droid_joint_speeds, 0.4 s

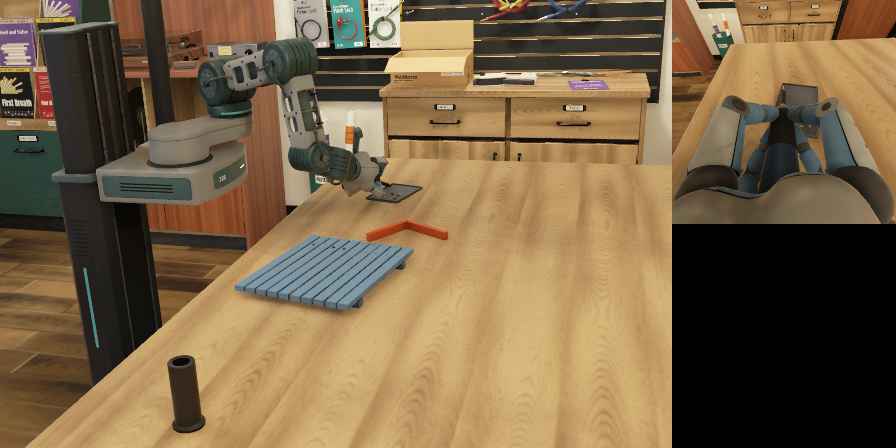R joints -64 96 68 108 -66 25 38, 454 285 829, 8 91 -40, 67 -34 -65, 24, tips 0 -22 155, 20 0 155, 0 21 155, -21 0 155. Torso joints 597. Base. Camera 994 -1666 1400, -30 90 -32, 95 30 -5

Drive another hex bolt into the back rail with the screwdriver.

[-0.01, -0.05, 0.04, -0.02, 0.00, -0.07, 0.01, 0.94, 0.000, 0.000, 0.000, 0.000, 0.000, 0.000, 0.000, 0.000, 0.000, 0.000, 0.000, 0.000, 0.000, 0.000, 0.000, 0.000]
